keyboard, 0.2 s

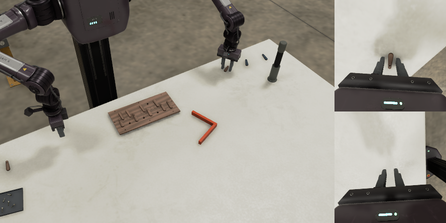R -432 1054 858, 0 100 1, -35 -1 94, 21. L 314 1136 1359, 0 100 0, -88 0 47, 32. Base. Camera 1148, 0 74 68, 100 0 0

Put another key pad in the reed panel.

L> x32
